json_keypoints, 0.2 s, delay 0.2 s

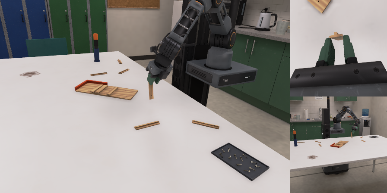R 170 -487 133, -51 -8 -85, -15 99 -1, 22. Base. Camera 991 -933 469, -82 41 -41, 43 90 3
{"arm": {"points": [231.1, -477.4, 235.8, 172.6, -507.6, 133.4, 166.5, -466.4, 133.2]}, "base": [0.0, 0.0, 0.000]}

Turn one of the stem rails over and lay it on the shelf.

{"arm": {"points": [127.4, -508.0, 256.5, 108.8, -525.8, 137.7, 113.2, -487.3, 137.6]}}
